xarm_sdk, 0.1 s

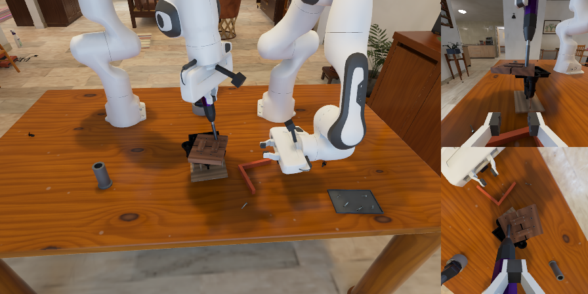R 465 28 317, 4 12 -99, 81 -58 -4, 0. L 481 201 134, 0 -100 0, -100 0 0, 34. Camera 1118 3 669, -78 6 -63, 7 100 1
right.set_servo_cartesian([464.6, 28.2, 316.9, -178.0, -7.1, 54.3])
right.set_gripper_position(0)
left.set_servo_cartesian([480.6, 201.0, 134.4, 170.3, -89.8, -80.1])
left.set_gripper_position(359)

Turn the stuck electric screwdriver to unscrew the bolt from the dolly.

right.set_servo_cartesian([464.3, 26.1, 314.0, -178.0, -6.8, 54.4])
